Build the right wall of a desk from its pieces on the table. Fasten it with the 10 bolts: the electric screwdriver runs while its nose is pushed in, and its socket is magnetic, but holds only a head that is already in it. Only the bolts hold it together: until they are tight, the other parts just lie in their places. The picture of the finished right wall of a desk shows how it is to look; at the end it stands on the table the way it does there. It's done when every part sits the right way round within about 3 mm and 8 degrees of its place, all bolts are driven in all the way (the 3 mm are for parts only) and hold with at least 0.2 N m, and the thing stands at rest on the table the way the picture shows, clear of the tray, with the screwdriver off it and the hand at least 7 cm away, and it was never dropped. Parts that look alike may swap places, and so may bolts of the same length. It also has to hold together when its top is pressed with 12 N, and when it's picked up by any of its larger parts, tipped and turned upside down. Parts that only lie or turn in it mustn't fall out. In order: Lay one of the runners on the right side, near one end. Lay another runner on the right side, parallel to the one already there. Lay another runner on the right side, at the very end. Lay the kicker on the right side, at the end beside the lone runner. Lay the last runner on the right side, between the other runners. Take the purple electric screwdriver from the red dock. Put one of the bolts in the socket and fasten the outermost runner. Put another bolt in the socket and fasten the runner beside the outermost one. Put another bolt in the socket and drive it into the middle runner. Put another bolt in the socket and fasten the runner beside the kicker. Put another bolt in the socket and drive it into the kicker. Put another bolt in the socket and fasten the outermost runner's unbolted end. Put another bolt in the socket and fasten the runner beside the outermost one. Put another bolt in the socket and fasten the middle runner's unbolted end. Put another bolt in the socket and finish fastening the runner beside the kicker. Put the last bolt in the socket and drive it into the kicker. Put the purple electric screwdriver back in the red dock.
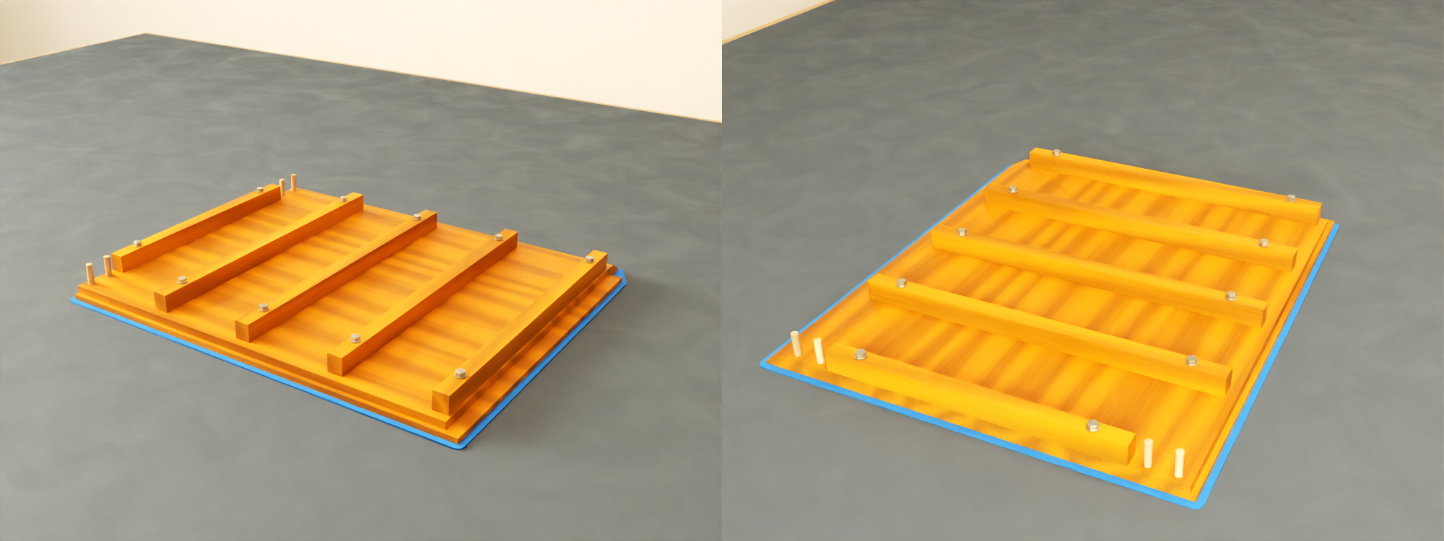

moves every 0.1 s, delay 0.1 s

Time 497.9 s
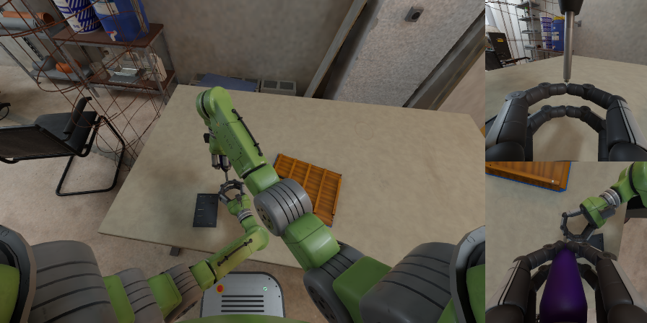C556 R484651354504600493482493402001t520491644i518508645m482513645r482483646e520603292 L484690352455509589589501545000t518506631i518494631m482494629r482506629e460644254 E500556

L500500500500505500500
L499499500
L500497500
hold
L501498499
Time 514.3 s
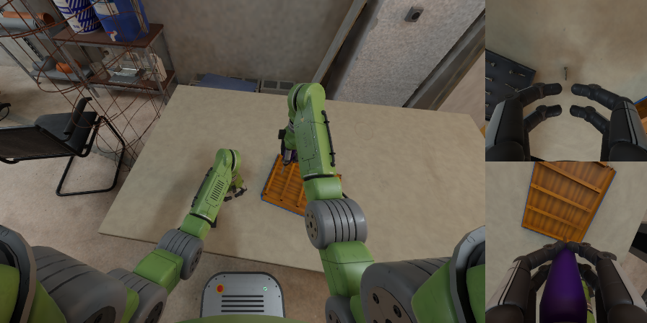C556 R541648358501600498500498400001t520491644i518508645m482513645r482483646e545603283 L488703346500600499592500539011t518514630i518486631m482487631r482514631e460635274 E500556

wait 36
L499500500
L499501500
L498502500
L498503500
L498505501
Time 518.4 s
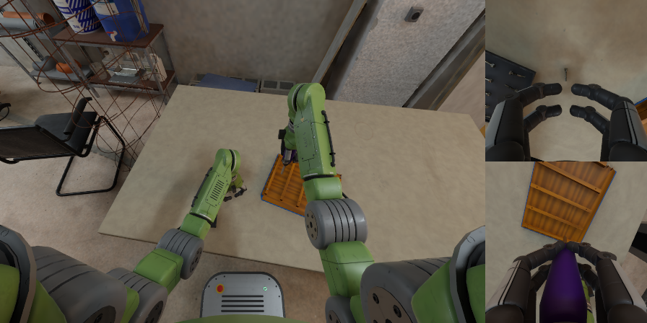C556 R541648358501600498500498400001t520491644i518508645m482513645r482483646e545603283 L487703347500600499592500539011t518514630i518486631m482487631r482514631e460635274 E500556

L499508500
L499509500
L499509499500500500500
L499507499
L500506499
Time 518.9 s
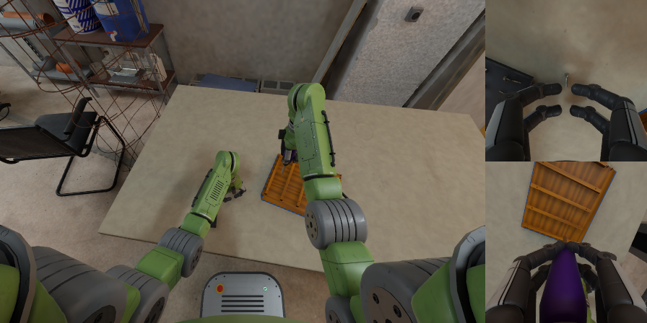C556 R541648358501600498500498400001t520491644i518508645m482513645r482483646e545603283 L487707347500600499592500539011t518514630i518486631m482487631r482514631e460636275 E500556

L500505499
L500503499
L499502499
hold
Lt500495501i500504501m500505500r500495500
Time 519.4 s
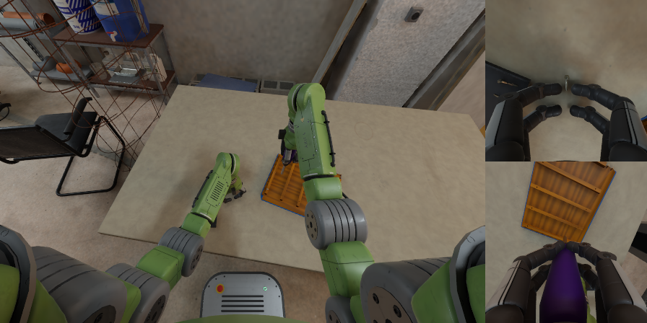C556 R541648359501600498500498400001t520491644i518508645m482513645r482483646e545603283 L487710347500600499592500540011t518514630i518486630m482487631r482514631e460636276 E500556

hold
Li500504501m500505500r500495500
L500501498t500497501i500504501m500505500r500495500
Lt500497501i500504501m500505500r500495500
Li500505501
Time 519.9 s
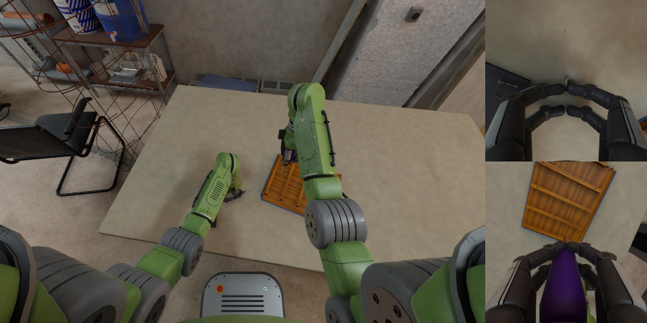C556 R541648359501600498500498400001t520491644i518508645m482513645r482483646e545603283 L487709348500600499592500540002t518508630i518491630m482492631r482508631e460636276 E500556

Lt500501500i500501500m500502499r500498499
Lt500499499i500503498m500505497r500495497
L499502498t500498498i500504497m500506496r500494496
Lt500497498
hold
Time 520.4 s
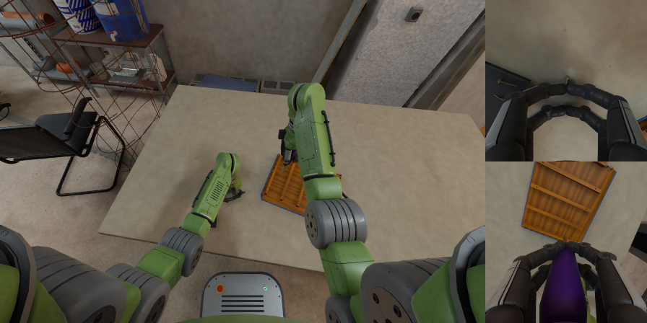C556 R541648359501600498500498400001t520491644i518508645m482513645r482483646e545603283 L487709347500600499592500540000t518507630i518493630m482494631r482506631e460636276 E500556

Lr500494497
hold
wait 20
L500498498
L500495499
L500489499500499500500
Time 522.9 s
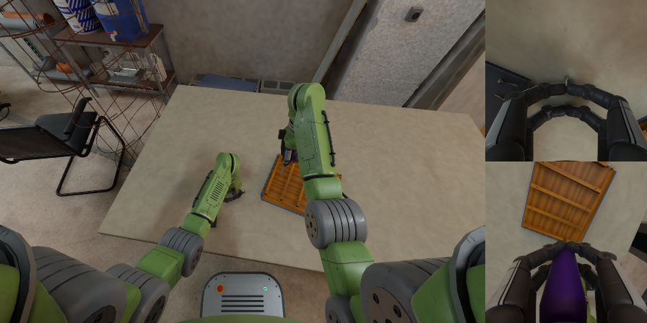C556 R541648358501600498500498400001t520491644i518508645m482513645r482483646e545603283 L487709347500600499592500540000t518507630i518493630m482494631r482506631e460636276 E500556

L500484499500498500500t500498499i500504498
L500480498500496500500
L501478499501495501500
L500476499504496503500
L500476499507497504500
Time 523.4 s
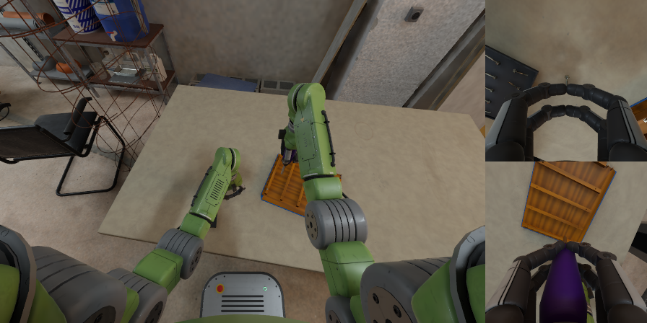C556 R541648358501600498500498400001t520491644i518508645m482513645r482483646e545603283 L487700347499600500589500545000t518507630i518493630m482494631r482506631e460635274 E500556

L500478498510499505500
L500482498512500507500
L499485498514500508500
R498498499 L499488498515500508500
R490497498 L499493499515500508500
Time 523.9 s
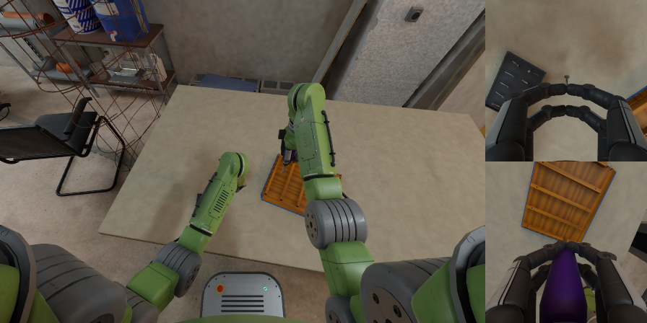C556 R541648358501600498500498400001t520491644i518508645m482513645r482483646e545603283 L487690347488597521589500546000t518507630i518494630m482494631r482506631e459636266 E500556

R481496498 L499498499515500508500
R474495498499500499500 L498502499515500508500
R470495498 L498504499515500508500
R468496497 L498504499515500508500
R468498496 L498504499516500508500
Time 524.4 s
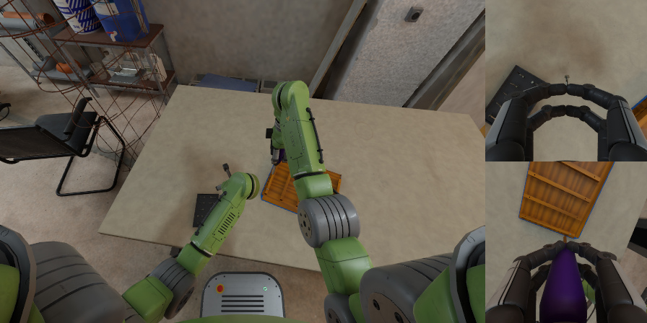C556 R529647358502600497500497400001t520491644i518508645m482513645r482483646e542603284 L486689348475585546588501547000t518507630i518494630m482494631r482506631e457639257 E500556

R469498496499500500500 L498503500516500508500
R469497497 L498504500515500508500
R469496498499500500500 L498504499515500508500
R469495497 L498504499515500508500
R470495496 L498504500515500508500
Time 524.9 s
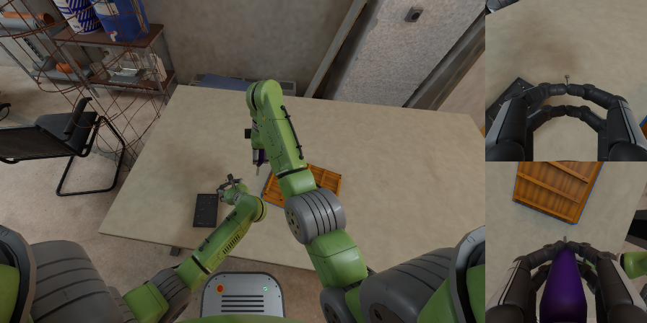C556 R513646357502600495500495400001t520491644i518508645m482513645r482483646e535602287 L484691349464565567588501547000t518507630i518494630m482494631r482506631e454642251 E500556

R470496496499501500500 L498503501516500508500m500506497
R470497496 L499502501516500508500
R469497496 L498503502515500508500
R469497496 L498502503515500509500
R469497497499500500500 L499502502515500508500
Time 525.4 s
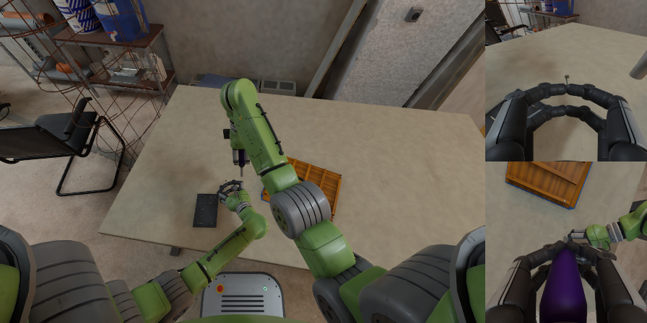C556 R497645356503600494499494400001t520491644i518508645m482513645r482483646e528601289 L483692351456539581588501547000t518507630i518494630m482494631r482506631e455643251 E500556

R472499496 L499501502515501508500
R475502496 L499502502514501507500
R479505497 L499501502511500506500
R483506498 L499500501508500504500
R490507497 L500499500505500503500
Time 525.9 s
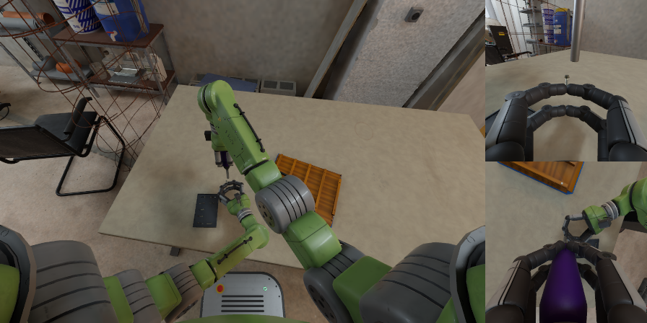C556 R484647355503600492499492400000t520491644i518508645m482513645r482483646e521600292 L483692352453513588588500547000t518507630i518494630m482494631r482506631e460644254 E500556

R496507497 L499499499
Li500504498
L500499499
L500499499501500500500
hold
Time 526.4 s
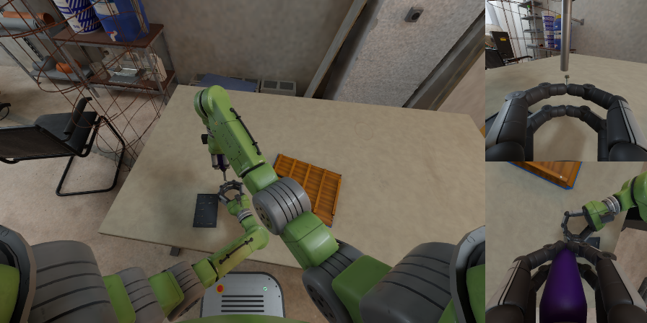C556 R482650354503600492499492400000t520491644i518508645m482513645r482483646e519602292 L483692353453509588588501547000t518507630i518494630m482494631r482506631e461644256 E500556

hold
hold
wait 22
L501499499500499500500
L501498499500496500500
L500498499500493500500
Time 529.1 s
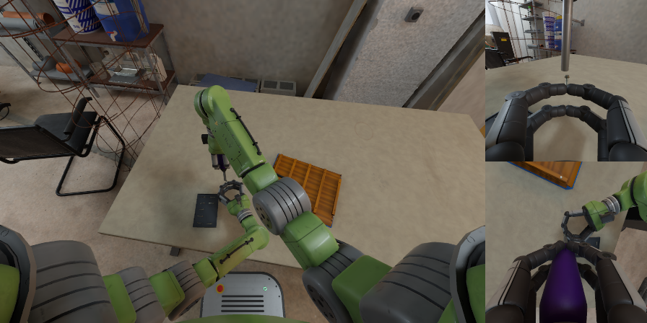C556 R482650354503600493499493400000t520491644i518508645m482513645r482483646e520602292 L483692352452509587588500548000t518507630i518494630m482494631r482506631e461644256 E500556

L500498500500492500500
L500499499500492500500
L500498499500491500500
L500498499500491500500
L500498500500491500500
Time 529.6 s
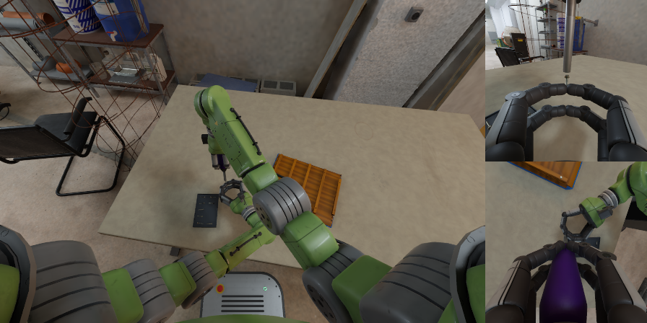C556 R482650354503600493499493400000t520491644i518508645m482513645r482483646e519602292 L482691352440509579580500560000t518507630i518494630m482494631r482506631e468642261 E500556

L500499499500492500500
L500498499
L500497499
L500497499
L500497499
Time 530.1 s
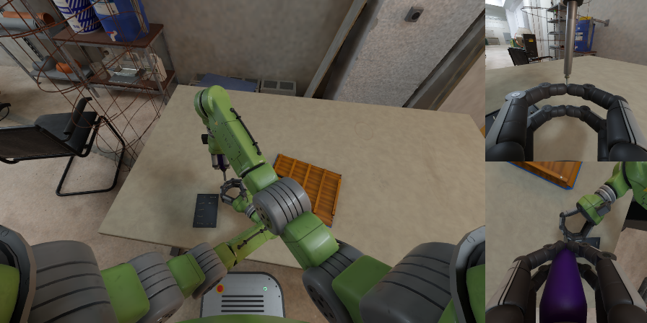C556 R482650354503600492499493400000t520491644i518508645m482513645r482483646e519602292 L482690352433509574574500567000t518507630i518494630m482494631r482506631e474640266 E500556

L500497499
Li500504497
hold
hold
L500499499
hold
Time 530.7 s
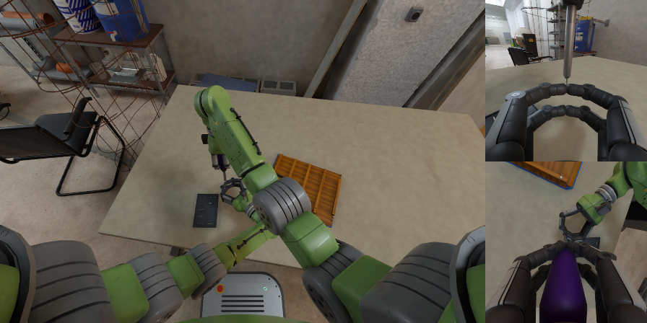C556 R482650354503600492499492400000t520491644i518508645m482513645r482483646e519602292 L482690352433509574574500567000t518507630i518494630m482494631r482506631e474640265 E500556

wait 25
L500498499
hold
L500498498
hold
hold
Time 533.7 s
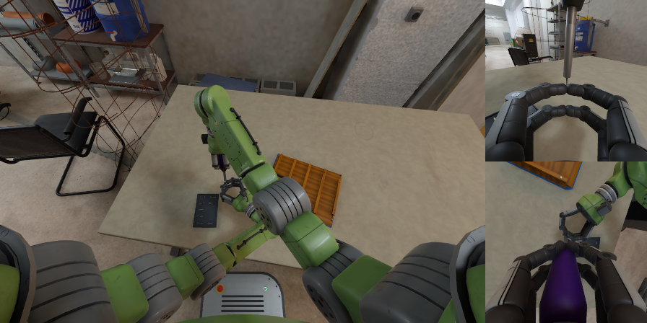C556 R482650354503600492499492400000t520491644i518508645m482513645r482483646e519602292 L482689352433509574574500567000t518507630i518494630m482494631r482506631e473640265 E500556

hold
hold
hold
hold
Lt500498499
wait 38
Li500505497
hold
hold
hold
hold
hold
R500497499 L500500499
R500495499 L500502499
R500492499 L500503498
R500490499 L500504498t500498499
R499489499 L500504499
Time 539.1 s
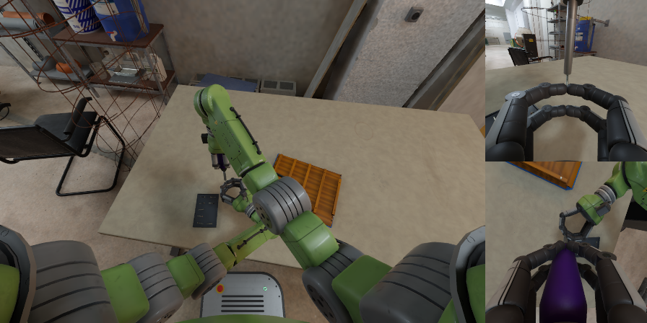C556 R482649354503600492499492400000t520491644i518508645m482513645r482483646e519602292 L482690352433509574574500567000t518507630i518494630m482494631r482506631e474640265 E500556

R504490498 L498504500498502499500t500498499i500502499
R517491497 L492503500495507497500t500500499i500500499m500502498r500498498
R532494495 L486501499492513495500t500504501i500495501m500497500r500503500
R545496493e525496485 L482498497490517494500t500506501i500493501m500494500r500506500
R550498491 L480496496491517489500m500495500r500505500e448506457
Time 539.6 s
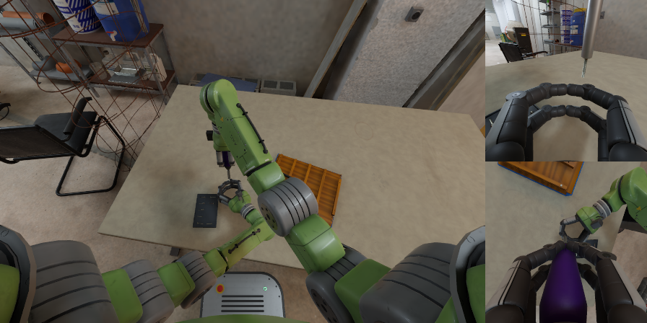C556 R488645353503600493499493400000t520492644i518508645m482513645r482483646e523600290 L479693352441517579580502560000t518507629i518495629m482493630r482507630e465643259 E500556

R551502490501500500500e527501480 L480497496494512479500t500504501i500495501m500495500r500505500
R551509488501500500500 L481499496496505469500t500503500i500496500e465504462
R552508489502500500500 L485496496499496463500t500502500i500497500
R553513488501500499500e522520479 L487499494501488461500r500501500
R551510490502500499500 L489497495502482461500m500499500r500501500e494497487
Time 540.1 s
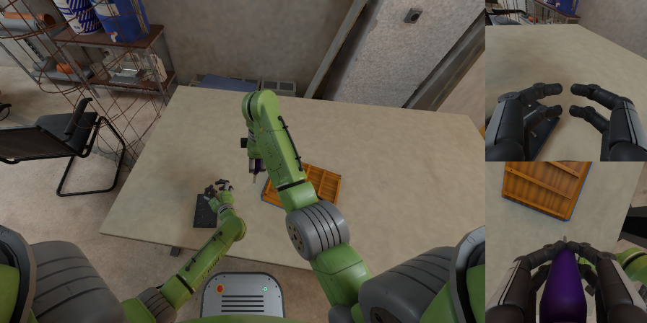C556 R515648349502600495499495400000t520492644i518508645m482512645r482483646e537604279 L470693352466544583583471549011t518514630i518487630m482487630r482513630e445644240 E500556

R549513490 L490500494501480462500
R547512491502500500500e515514484 L492498495501477464500
R542515491 L492500494501475465500e502499497
R530515493e508514490 L492498495500473466500
R517511496 L492497495500472468500e504494502
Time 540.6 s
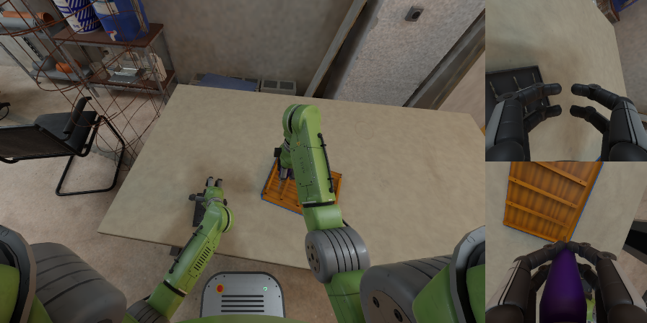C556 R539654344501600498499498400000t520492644i518508645m482512645r482483646e546610269 L464692349474563573524431568012t518514630i518486630m482486631r482514631e443643235 E500556

R507509496 L492501495499471470500
L492499495499469470500
L491501494498468471500
L491499494498467472500
R500498499 L492499495498466474500
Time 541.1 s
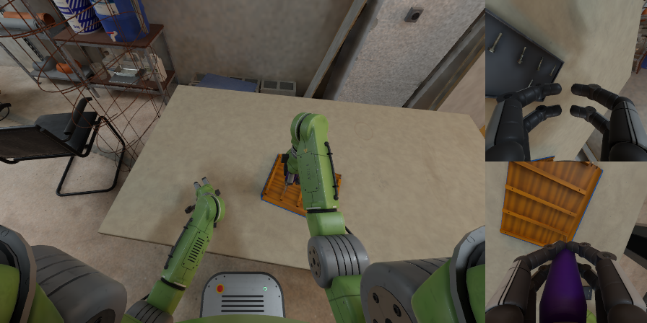C556 R544659343502600498499498400000t520492644i518508645m482512645r482483646e547614267 L460694346478578559448440561012t518514630i518486630m482486631r482514631e445642236 E500556

L492499496498465475500
L492499496497465477500
L492500495496464478500
L493500495496463479500
L493500495496462481500
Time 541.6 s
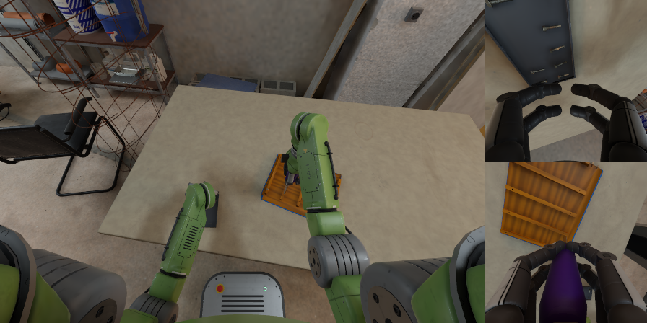C556 R544659343502600498499498400000t520492644i518508645m482512645r482483646e547614267 L456694342483589542404476512012t518514630i518486630m482486631r482514631e448643241 E500556

L492500495495461483500
L492500495495461484500
L493500495495460485500
L493500496494460486500
L492499496493459488500
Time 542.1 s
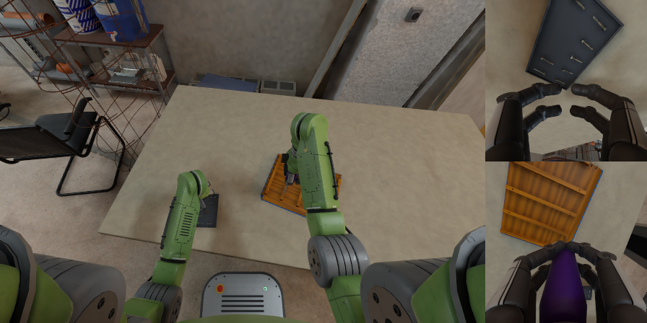C556 R544659343502600498499498400000t520492644i518508645m482512645r482483646e547614267 L453695339489596525416505446012t518514630i518486630m482486631r482514631e450643247 E500556

L492500495493459490500
L492501495493459492500
L493504495492460493500
L493509495492463495500
L494513496494471497500
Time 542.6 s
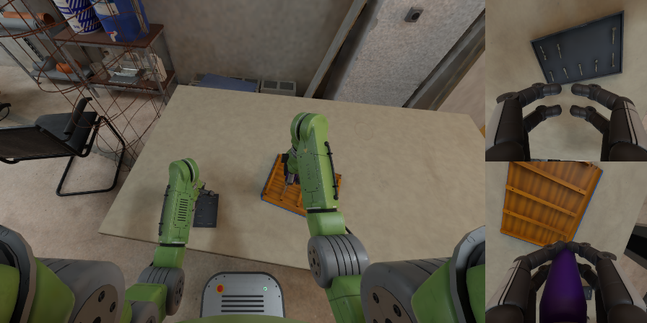C556 R544659343502600498499498400000t520492644i518508645m482512645r482483646e547613267 L450696337495600507477505403012t518514630i518486630m482486631r482514631e450642256 E500556

L497513497497485498500
L499510499
L500505499500500500500
L500501499
hold
